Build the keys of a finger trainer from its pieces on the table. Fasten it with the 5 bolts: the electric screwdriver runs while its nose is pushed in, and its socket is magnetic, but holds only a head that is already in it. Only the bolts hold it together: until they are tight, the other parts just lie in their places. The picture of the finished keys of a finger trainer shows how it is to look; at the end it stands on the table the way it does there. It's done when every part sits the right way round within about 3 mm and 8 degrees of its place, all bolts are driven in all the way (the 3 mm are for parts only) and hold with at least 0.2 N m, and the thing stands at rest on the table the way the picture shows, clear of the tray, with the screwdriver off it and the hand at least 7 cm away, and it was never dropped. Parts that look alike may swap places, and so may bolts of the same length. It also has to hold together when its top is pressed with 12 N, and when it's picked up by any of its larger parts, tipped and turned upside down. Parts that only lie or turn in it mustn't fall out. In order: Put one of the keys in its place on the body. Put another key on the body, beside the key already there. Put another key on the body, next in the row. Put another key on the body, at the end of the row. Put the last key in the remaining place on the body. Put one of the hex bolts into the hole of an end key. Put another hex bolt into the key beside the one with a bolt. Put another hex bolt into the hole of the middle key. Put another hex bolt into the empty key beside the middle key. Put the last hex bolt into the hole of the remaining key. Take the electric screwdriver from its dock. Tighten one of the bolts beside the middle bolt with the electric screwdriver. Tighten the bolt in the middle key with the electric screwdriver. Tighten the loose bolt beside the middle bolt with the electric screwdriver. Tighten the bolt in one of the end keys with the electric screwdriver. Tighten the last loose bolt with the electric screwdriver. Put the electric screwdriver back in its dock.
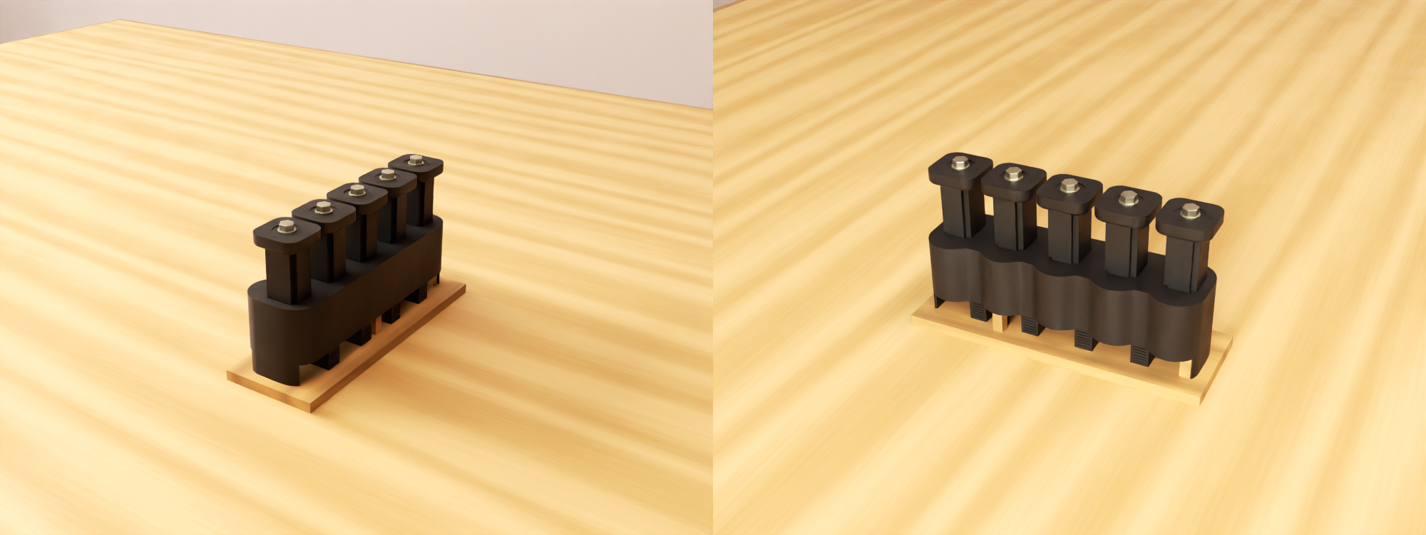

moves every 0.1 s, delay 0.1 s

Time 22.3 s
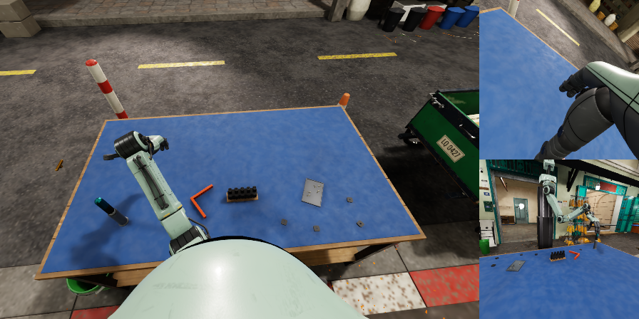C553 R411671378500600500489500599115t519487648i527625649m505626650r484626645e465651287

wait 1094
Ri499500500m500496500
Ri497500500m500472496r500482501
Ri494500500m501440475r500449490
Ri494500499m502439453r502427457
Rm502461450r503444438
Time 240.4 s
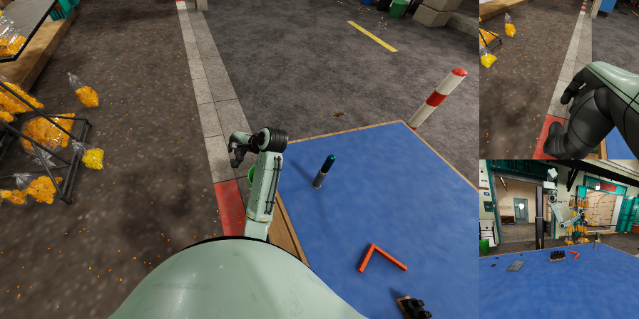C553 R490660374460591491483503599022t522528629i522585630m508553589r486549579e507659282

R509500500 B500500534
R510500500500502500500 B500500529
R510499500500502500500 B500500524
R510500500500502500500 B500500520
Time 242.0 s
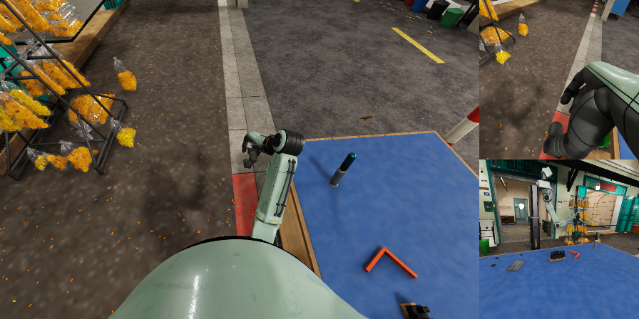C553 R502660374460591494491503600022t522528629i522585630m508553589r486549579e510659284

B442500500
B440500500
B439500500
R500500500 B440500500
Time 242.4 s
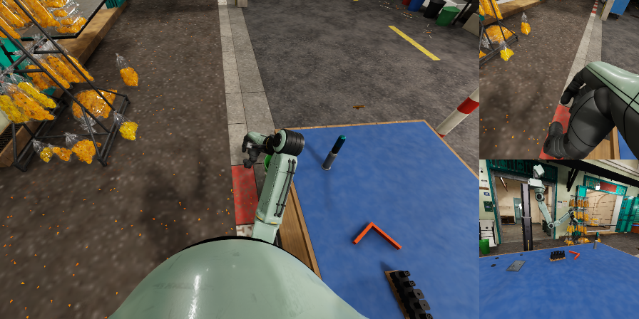C553 R502660375460591494491503600022t522528629i522585630m508553589r486549579e510659285

B443500500
B446500500
B450500500
B456500500
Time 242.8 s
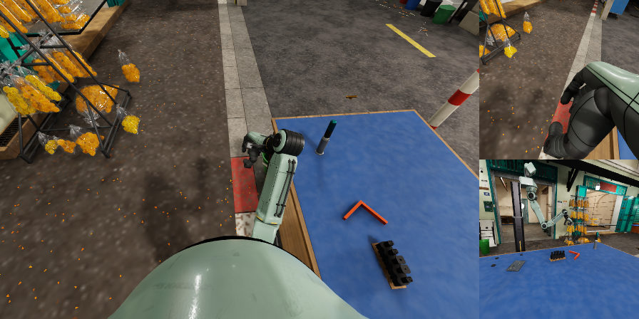C553 R502660375460591494491502600022t522528629i522585630m508553589r486549579e510659282

B462500500
B469500500
B478500500
B486500500
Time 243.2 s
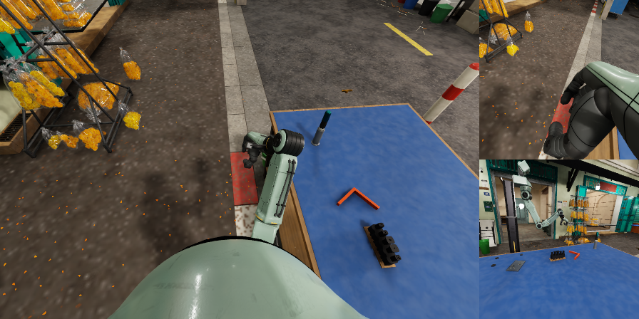C553 R502660375460591494491502600022t522528629i522585630m508553589r486549579e510659283

hold
R501501502 B499500497
R504501501499501500500 B501500491
R510500500500502500500 B501500483
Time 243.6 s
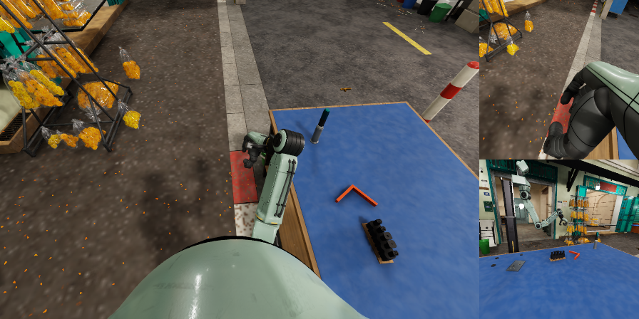C553 R503660374460591494492503600022t522528629i522585630m508553589r486549579e511659281

R515499498500503500500 B500500476
R516499498500503500500 B500500470
R515500499500503500500 B500500465
R513500499500503500500 B500500459
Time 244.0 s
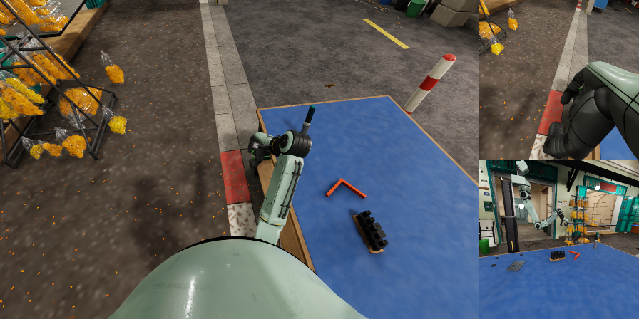C553 R509660374459591496496503600022t522528629i522585630m508553589r486549579e511659282

R513500499500502500500 B500500454
R513500498500502500500 B500500449
R512500498500502500500 B500500445
R511500498500502500500 B500500441
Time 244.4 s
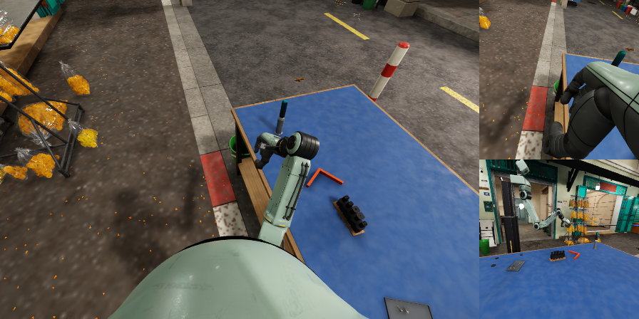C553 R515660374459591497499503600022t522528629i522585630m508553589r486549579e513658281

R510500499500502500500 B500500438
R508500499500502500500 B500500436
R506500499 B500500434
R505500499500501499500 B500500433
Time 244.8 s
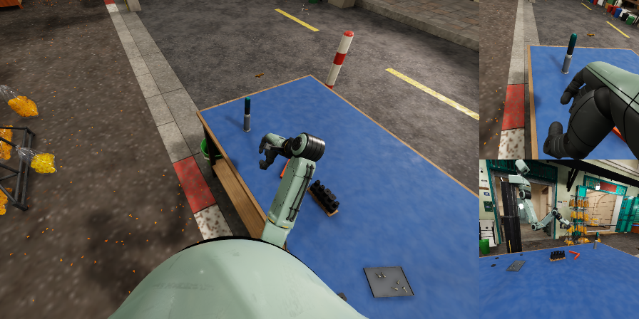C553 R519660373459591498502503600022t522528629i522585630m508553589r486549579e515658280

R504499499 B500500432
B500500433
R500500500 B500500434
R498500500 B500500436
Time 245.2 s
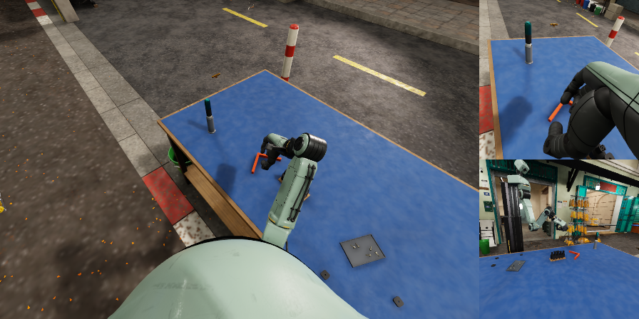C553 R520660373460591499503503600022t522528629i522585630m508553589r486549579e516658280

R496500501 B500500439
R495500501500499500500 B500500442
R494500501 B500500445
R493500501500499500500 B500500449
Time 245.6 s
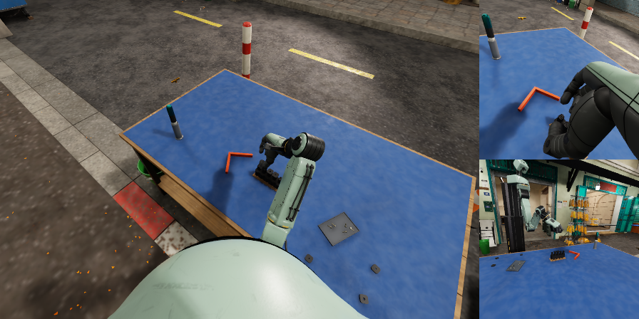C553 R518660373459591498502503600022t522528629i522585630m508553589r486549579e514658281

R491500501500498500500 B500500454
R489500501500498500500 B500500459
R488500501500498500500 B500500465
R487500501500498500500 B500500471
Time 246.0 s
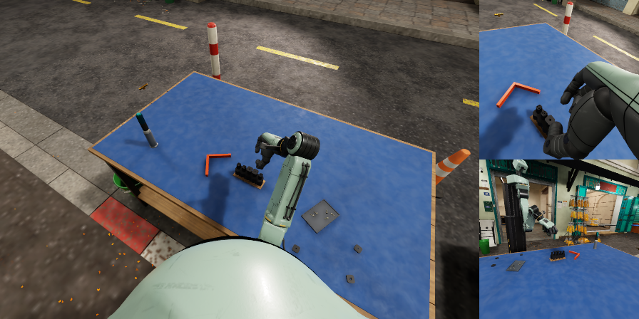C553 R514660374459591497500503600022t522528629i522585630m508553589r486549579e513658281

R486500501500497500500 B500500477
R485500501500497500500 B500500484
R485500501500497500500 B500500491
R484500501500497500500
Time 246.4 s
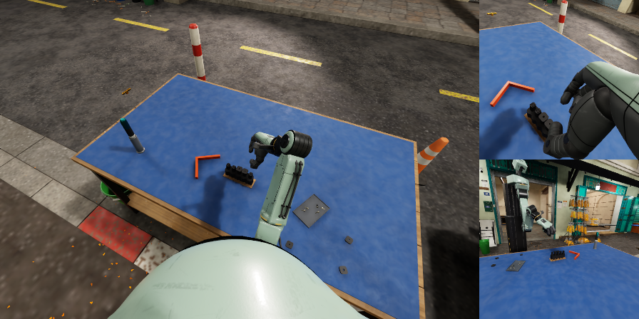C553 R508660374460591495495503600022t522528629i522585630m508553589r486549579e512659281

R486500501500497500500
R490500501
R494499500
hold
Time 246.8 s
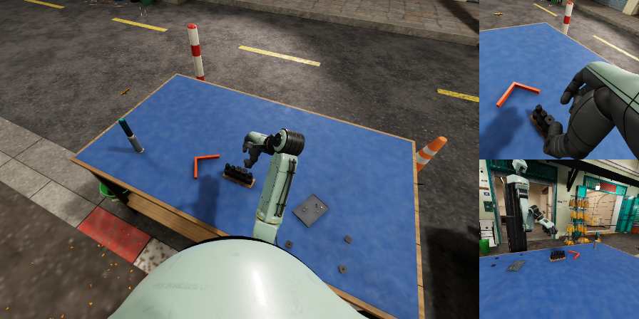C553 R503660375460591494492503600022t522528629i522585630m508553589r486549579e510659282

R500500500
hold
hold
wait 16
R501493499
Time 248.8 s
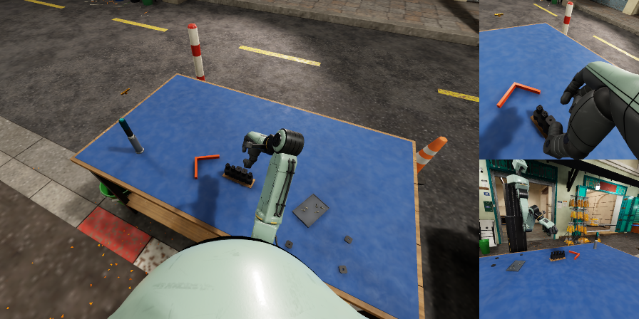C553 R502660375460591494492503600022t522528629i522585630m508553589r486549579e510659282

R502484497500501500500
R509483488500503500500
R519488476500506499500
R525494465500508499500
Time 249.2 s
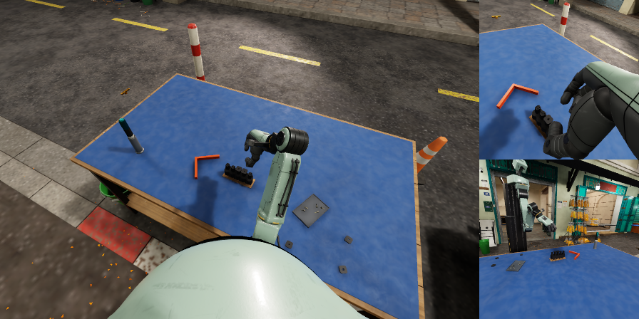C553 R506654371460592496496503600022t522528629i522585630m508553589r486549579e511658282

R528499459500509499500
R528503457500509499500
R528507457499509499500
R528511459499509499500
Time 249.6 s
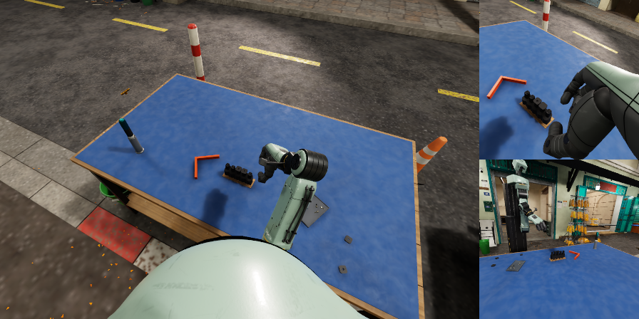C553 R518654353461592502510502599022t522528629i522585630m508553589r486549579e512663270

R527514460499509499500
R526516460499508498500
R525518461499508498500
R525521462499509499500
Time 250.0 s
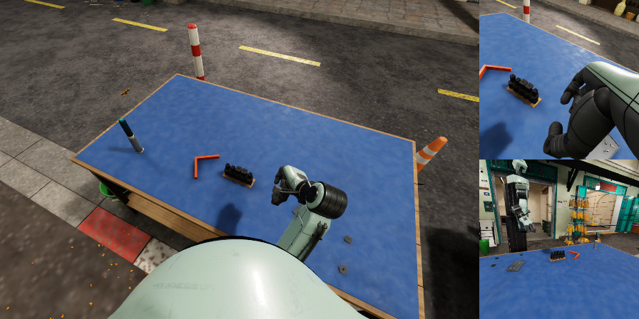C553 R530660336463593508524501597022t522528629i522585630m508553589r486549579e507666255

R524524463500509499500
R524528464500508498500
R523531465499507498500
R522535467499507498500
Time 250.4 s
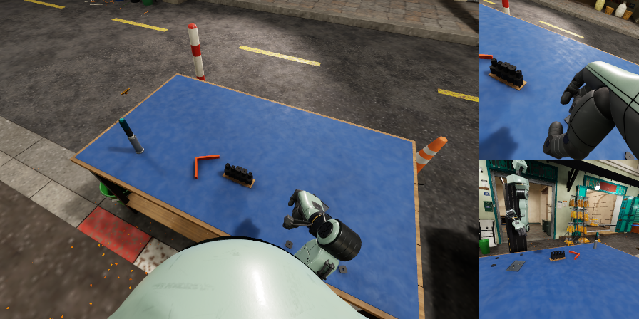C553 R543673318466593514537500593022t522528629i522585630m508553589r486549579e494667241

R522539470499507498500
R520542474499506499500
R516543477499505499500
R512545481499504498500
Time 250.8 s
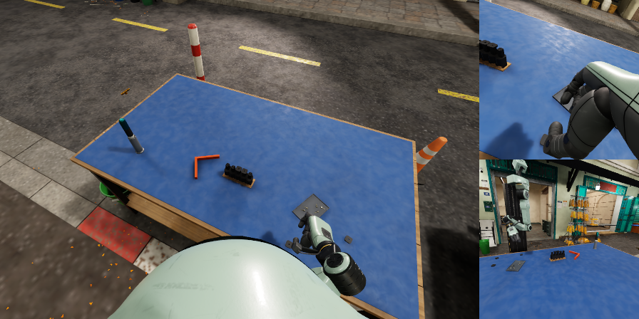C553 R551688308468593516545500589022t522528629i522585630m508553589r486549579e486666238

R509547486499503498500
R505543492499502499500
R504535497
R502525499
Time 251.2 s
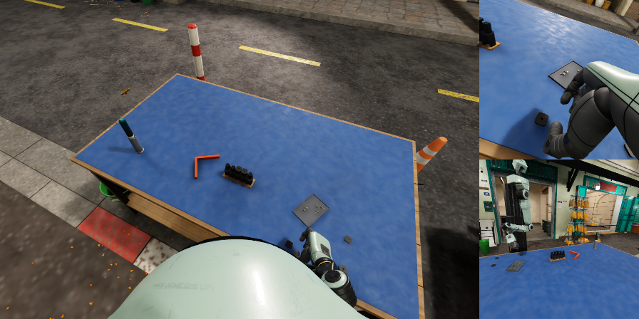C553 R554707302469594517548500587022t522528629i522585630m508553589r486549579e480665237

R501517499500501499500
R500510499
hold
hold
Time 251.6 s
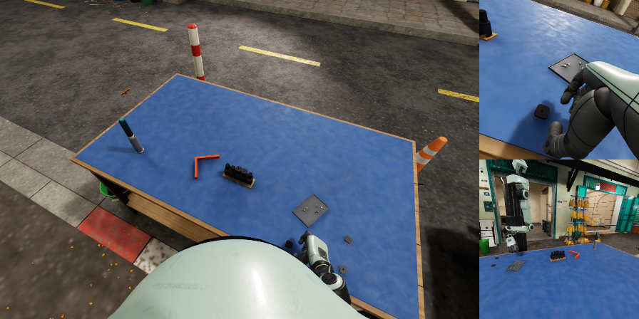C553 R555714302470594518549500587022t522528629i522585630m508553589r486549579e479665237

R500500500
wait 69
R500499500
R500495500e500495500
R500487500e500487500
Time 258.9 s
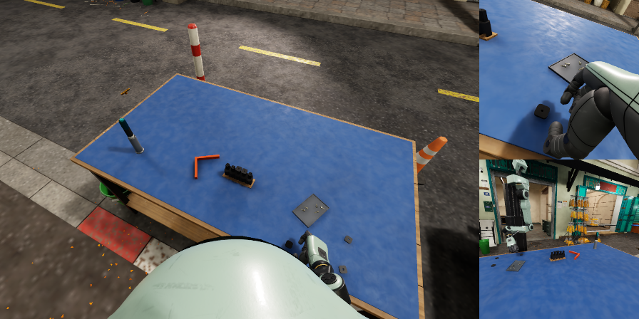C553 R555713302470594517549500587022t522528629i522585630m508553589r486549579e479665237

R500480500e500479500
R500475500e500473500
R500472500e500469500
R500471500e500466500
